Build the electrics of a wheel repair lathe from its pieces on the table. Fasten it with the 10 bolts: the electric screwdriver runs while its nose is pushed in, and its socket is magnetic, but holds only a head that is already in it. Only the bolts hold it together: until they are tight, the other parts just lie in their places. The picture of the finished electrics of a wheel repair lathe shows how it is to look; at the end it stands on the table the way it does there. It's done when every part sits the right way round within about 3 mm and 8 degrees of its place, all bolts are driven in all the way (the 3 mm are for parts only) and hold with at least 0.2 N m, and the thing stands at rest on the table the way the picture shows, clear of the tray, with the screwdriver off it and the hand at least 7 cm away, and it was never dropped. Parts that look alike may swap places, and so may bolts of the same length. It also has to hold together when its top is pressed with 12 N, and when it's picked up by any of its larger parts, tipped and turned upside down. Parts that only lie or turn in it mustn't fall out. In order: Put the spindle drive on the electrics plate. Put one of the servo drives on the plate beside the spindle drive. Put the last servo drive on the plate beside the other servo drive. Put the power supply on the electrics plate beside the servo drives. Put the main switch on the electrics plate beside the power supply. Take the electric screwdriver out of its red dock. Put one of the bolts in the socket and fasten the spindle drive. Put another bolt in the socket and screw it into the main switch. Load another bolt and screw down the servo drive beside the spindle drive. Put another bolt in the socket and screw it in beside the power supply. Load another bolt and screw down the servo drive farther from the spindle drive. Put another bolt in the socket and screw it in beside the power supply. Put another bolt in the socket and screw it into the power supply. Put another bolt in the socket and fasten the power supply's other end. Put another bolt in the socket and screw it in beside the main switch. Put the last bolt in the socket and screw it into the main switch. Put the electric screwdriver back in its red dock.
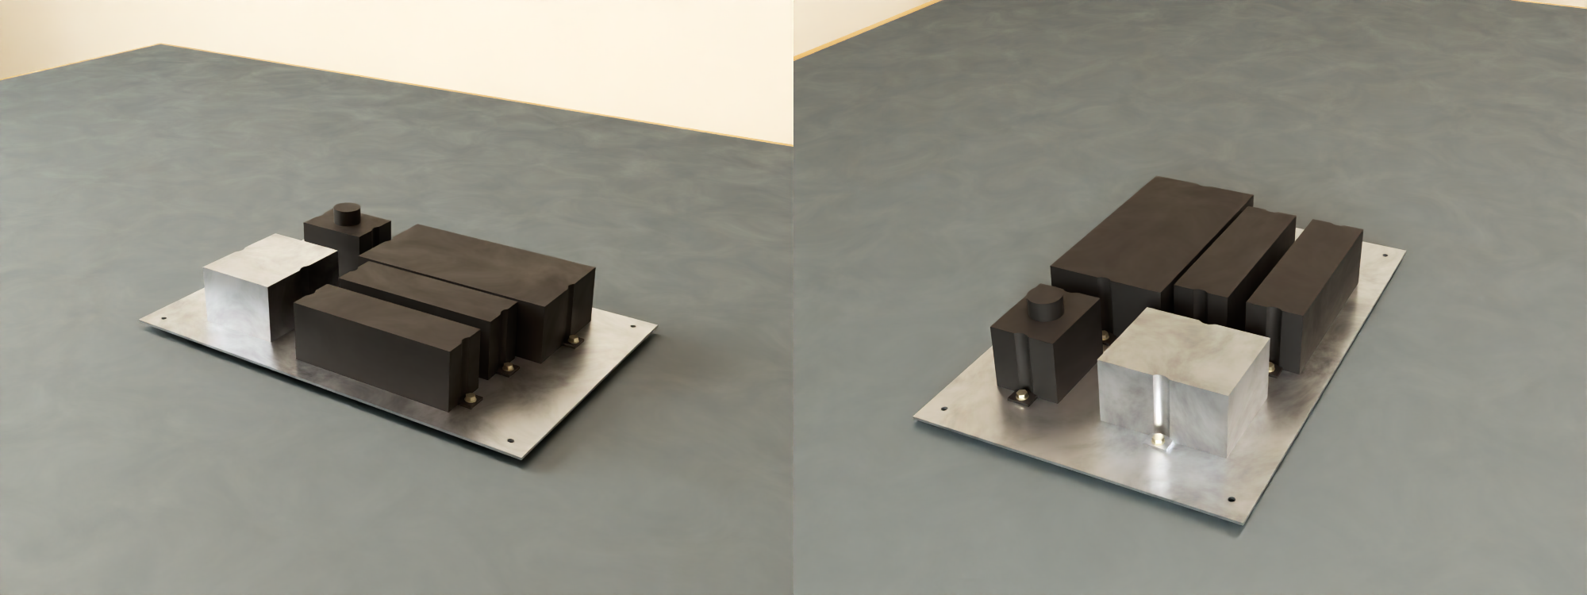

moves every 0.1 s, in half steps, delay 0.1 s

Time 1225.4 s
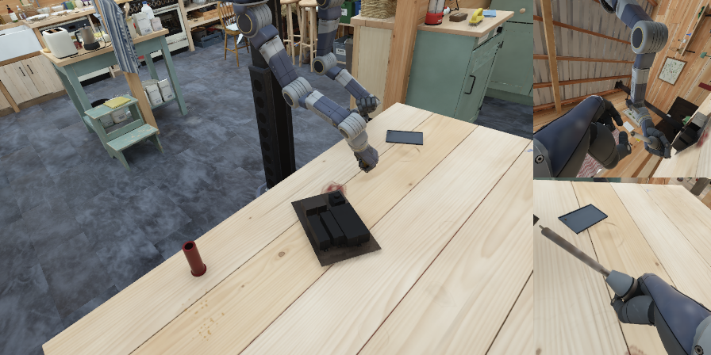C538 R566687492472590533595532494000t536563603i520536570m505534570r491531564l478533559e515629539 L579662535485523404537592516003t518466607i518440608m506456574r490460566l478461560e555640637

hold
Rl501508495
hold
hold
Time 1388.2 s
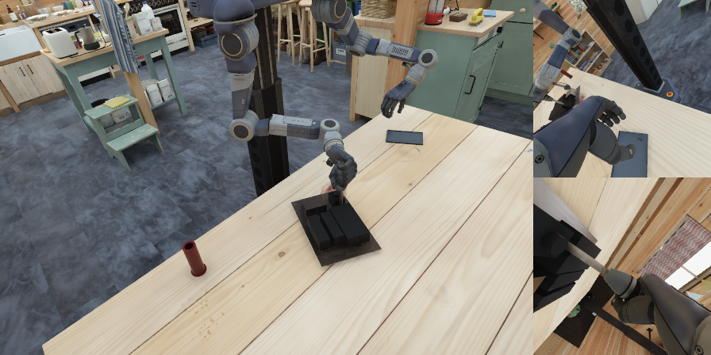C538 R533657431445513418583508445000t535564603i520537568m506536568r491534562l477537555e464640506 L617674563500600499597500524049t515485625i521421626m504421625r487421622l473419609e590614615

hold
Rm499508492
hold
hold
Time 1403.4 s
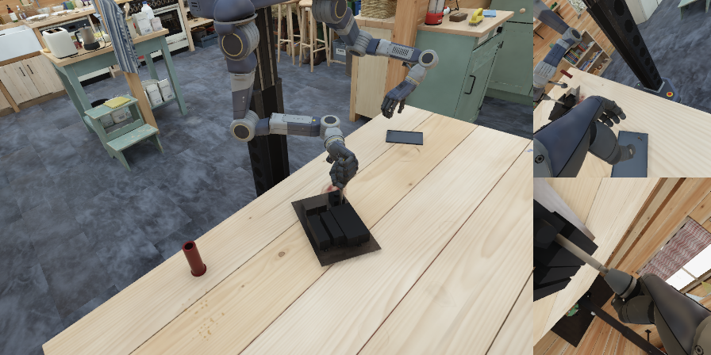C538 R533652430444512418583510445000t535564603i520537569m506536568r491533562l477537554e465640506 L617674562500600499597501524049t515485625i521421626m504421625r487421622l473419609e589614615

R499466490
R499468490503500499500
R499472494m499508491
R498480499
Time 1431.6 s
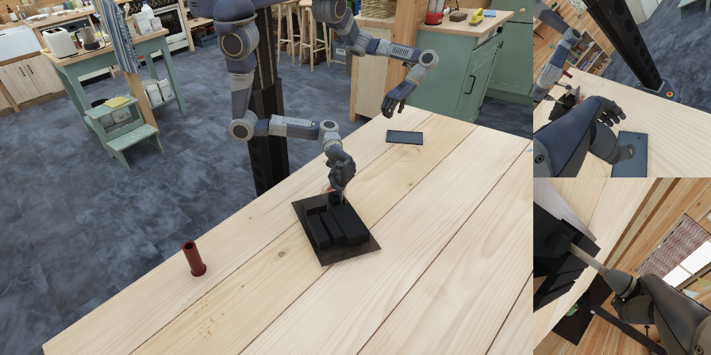C538 R532657432445510417583506445000t535564603i520537569m505536568r491533562l477537555e463640506 L617674563500600499597501524049t515485625i521421626m504421625r487421622l473419609e590614615

R499490502r499508492
R499486502
R499484502
R497492501
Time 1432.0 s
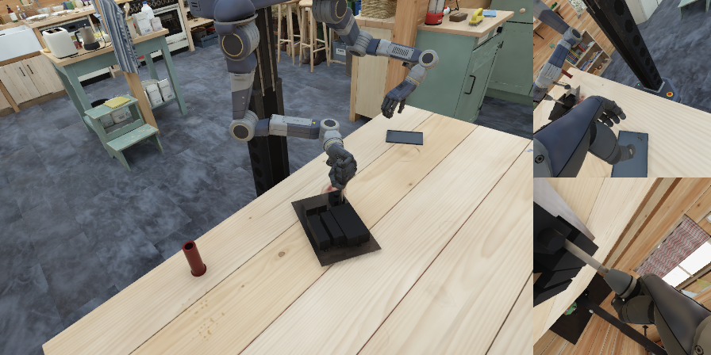C538 R532655432444509417583506445000t535564603i520537569m505536568r491533562l477537554e464640506 L618674562500600499597501524049t515485625i521421626m504421625r487421622l473419609e589614615

hold
R498498499
hold
hold
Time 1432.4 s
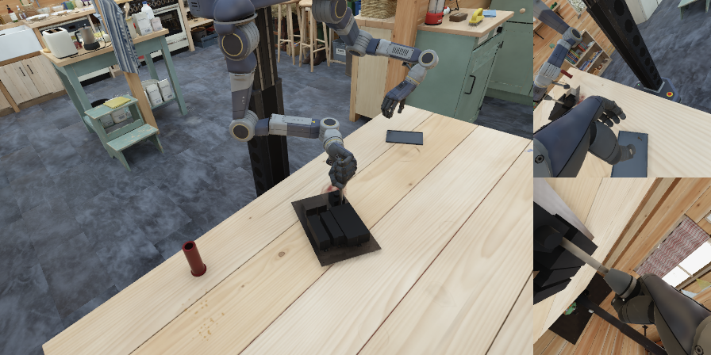C538 R533654432444509417583506445000t535564603i520537569m505536568r491533562l477537554e464640506 L617674562500600499597501524049t515485625i521421626m504421625r487421622l473419609e589614615

hold
Rm500508492l501501500
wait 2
R497492501l502501500
R498480499503500499500
R499470497
R501464496
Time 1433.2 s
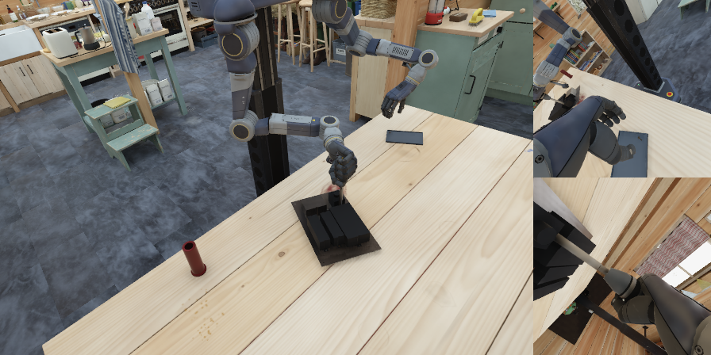C538 R533651432445509417583507445000t535564603i520537569m505536568r491533562l477537555e464640506 L617674562500600499597501524049t515485625i521421626m504421625r487421622l473419609e589614615

R501462496503500499500
R501462496
R498468496
R498474496
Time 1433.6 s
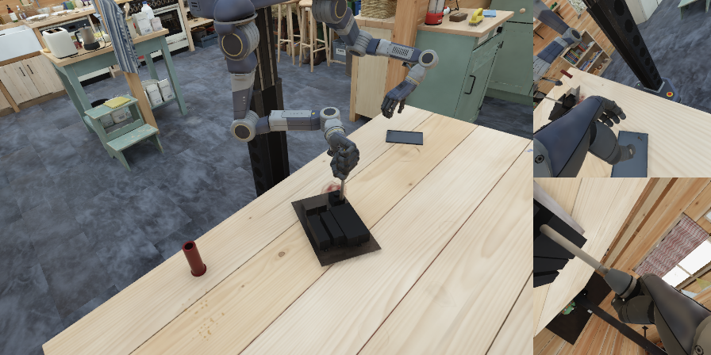C538 R533643431445510417583508445000t535564603i520537569m505536568r491533562l477537555e465640506 L618674562500600499597501524049t515485625i521421626m504421625r487421622l473419609e589614615

R497478498
R498484499
R497490501m500508491
R496494499
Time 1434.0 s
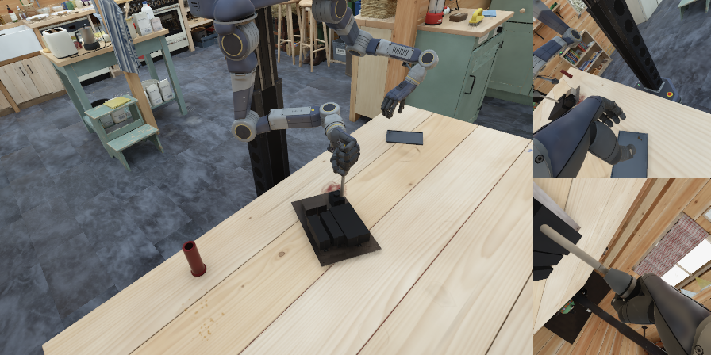C538 R533640430444510417583508445000t535564603i520537569m506536568r491533562l477537555e466640506 L617674562500600499597501524049t515485625i521421626m504421625r487421622l473419609e589614615

R496496499
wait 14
Rm499508491
hold
hold
hold
hold
hold
hold
hold
hold
hold
Rm500508491
hold
hold
hold
hold
hold
Rl501500499
hold
hold
Rl502501500
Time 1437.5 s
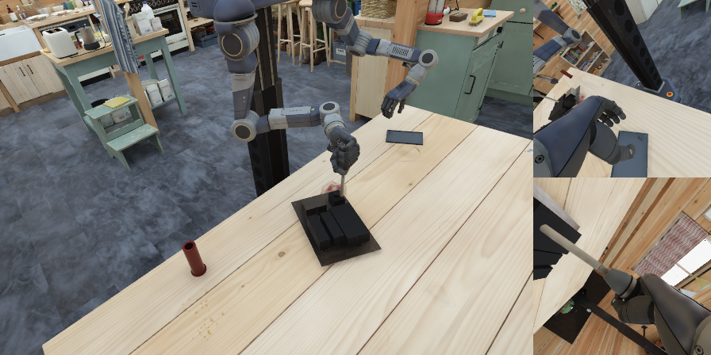C538 R533640430445510417583508445000t535564603i520537569m506536568r491533562l477537554e465640506 L617674562500600499597501524049t515485625i521421626m504421625r487421622l473419609e589614615

hold
hold
hold
hold
hold
hold
hold
hold
hold
hold
hold
hold
hold
hold
hold
Ri500508490m500508492
hold
hold
hold
hold
hold
hold
Ri501508489
hold
hold
hold
hold
Rm499508491
hold
hold
hold
Rm500508491
hold
Rl502501500
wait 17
Rr498508491
hold
hold
Rr499508491
hold
hold
hold
hold
hold
hold
hold
hold
hold
Ri501507489r500508491
hold
hold
hold
hold
hold
Rr499508491 Lt500506501i498493501m500510495r500505499l500501500
Lt500515501i497483501m501523483r500519489l502514498
Lt500522499i495477498m501530465r502537467l505534485
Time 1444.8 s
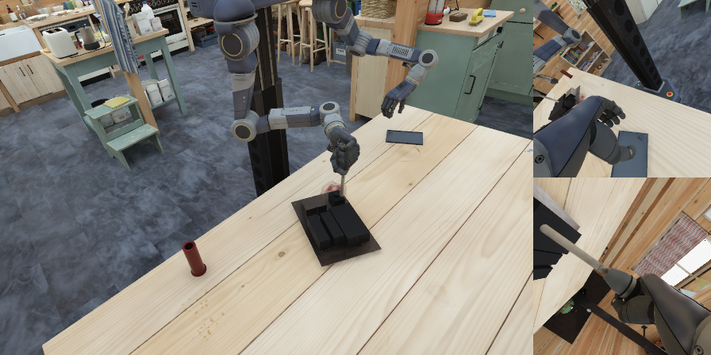C538 R533640430445510417583508445000t535564603i520537569m505536568r491533562l477537554e465640506 L617674562500600499597501524054t515491626i520413627m504433619r487429619l473423609e589614615

Lt500521497i495482496m502522460r503532452l506539464
Li497490497m501512472r502517462l504524458
Lm501504488r501503481l501508468
Lm500501493l500501488
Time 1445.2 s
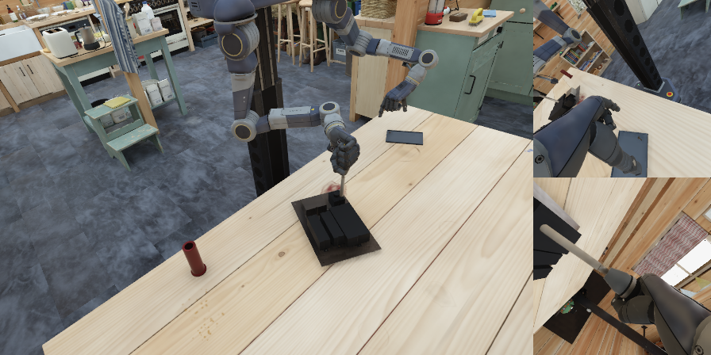C538 R533640430445510417583508445000t535564603i520537569m505536568r491533562l477537554e465640506 L617674562500600499597501524071t515512623i515394623m506457579r490461571l479461565e589614615

Lr500499495l501500495
Ll500499497
Lr500500498l500500498
Rr498508492 Lr500500499l500500499
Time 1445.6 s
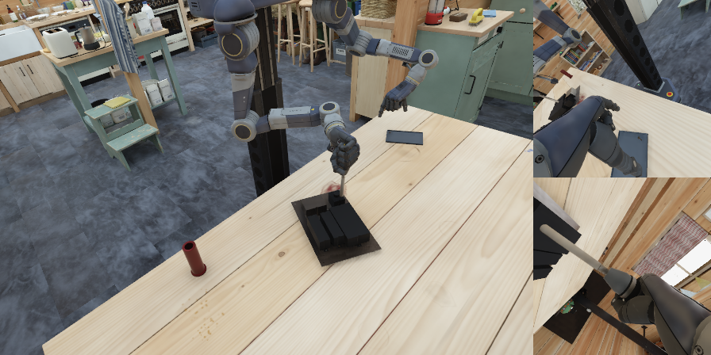C538 R533640430445510417583508445000t535564603i520537569m505536568r491533562l477537554e465640506 L617674562500600499597501524072t515512623i515394624m506456574r490460567l479461560e589614615

Lt500494502i500506502
L497512501t501484501i500516500
L499528502t501484500i500517498
L500534500t500489498i500512494
L500534500t500493493i501512484
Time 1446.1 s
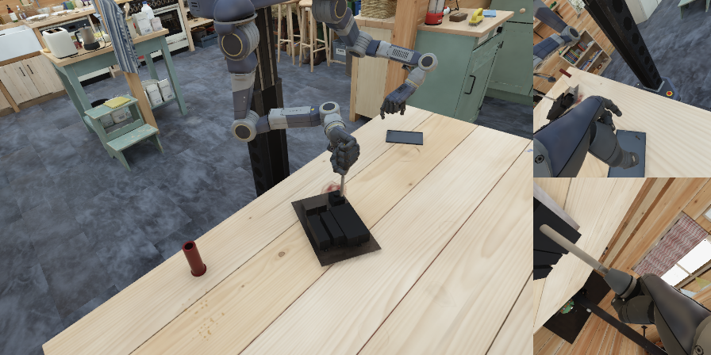C538 R533640430445510417583508445000t535564603i520537569m505536568r490533562l477537554e465640506 L618679563499600499597501524046t516496624i515413622m506456574r490460566l479461560e589616614

L498528499t500490486i501511486
Rr499508491 L497520501t501490485i501510490
L497514501t501489489i501509497
Ri500508489 L497508501t501489495i501511499
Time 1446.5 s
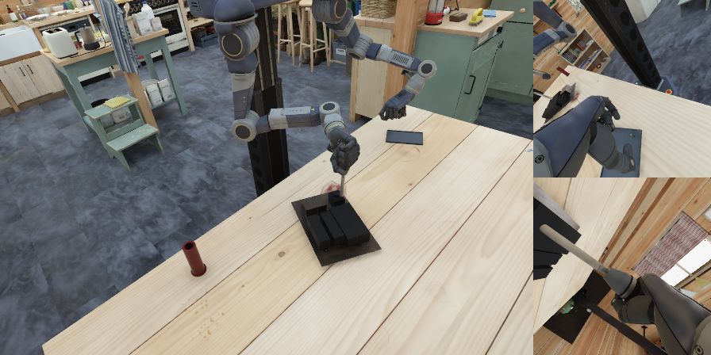C538 R533640430445510417583508445000t535564603i520537569m505536568r490533562l477537554e465640506 L618684562499600499597501524027t516483608i517427608m506456574r490460566l479461560e589617612

L497504501t501491498i502512500
Rr500508492 L499502502t501491499i501505500
Lt500493500i500505500
Lt500494500i500503500
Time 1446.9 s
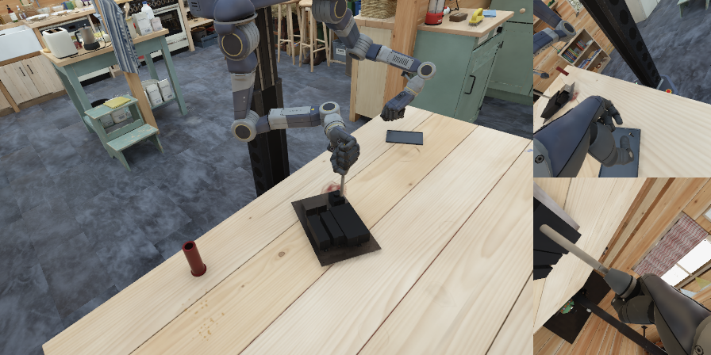C538 R533640430445510417583508445000t535564603i520537569m505536568r491533562l477537554e465640506 L618685563500600499597501524010t517472606i518437608m506456574r490460566l479461560e589617612

Lt500499500i500502499
Lt500499498i501508497m500500498r500499498l500500499
Lt501492495i502513493m500500497r500500497l501500497
Lt502486493i503515492m500500497r500500497
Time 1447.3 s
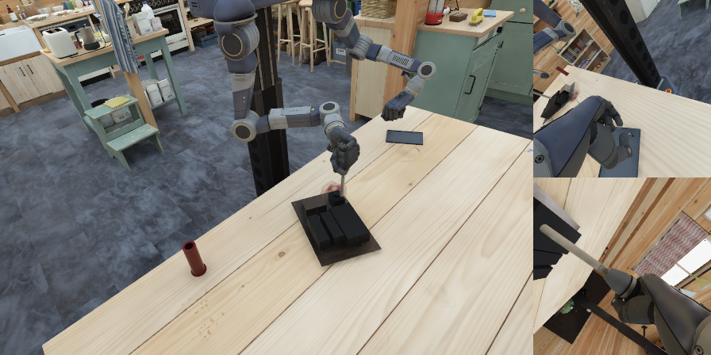C538 R533640430444510417583508445000t535564603i520537569m505536568r491533562l477537554e465640506 L618685563500600499597501524002t517467604i519445605m506457572r490460564l479461558e589617612

Rr499508491 Lt502489496i502508496m500500497r500500497l501499497
Lt499503503i498490506m500500502r500500502l500500502
Li498490505m500500504r500500502l500500502
Lt499505503
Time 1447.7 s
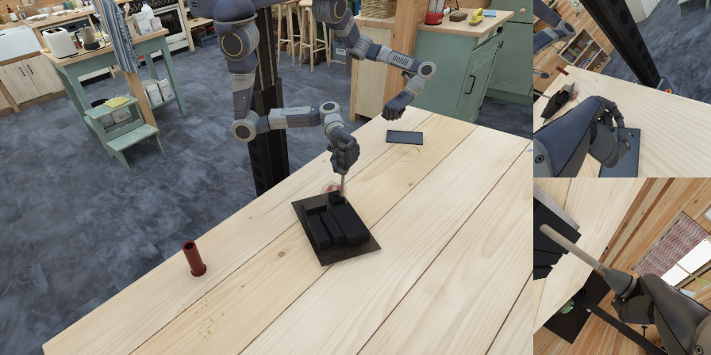C538 R533640430445510417583508445000t535564603i520537569m505536568r491533562l477537554e465640506 L618685563500600499597501524000t518464604i519443607m506457573r490460564l479461558e589617612

Lr500500502l500500501
Ri501508489 Lt500501501l500500501
hold
hold
Rl501501501
hold
hold
Rr498508492l502501500
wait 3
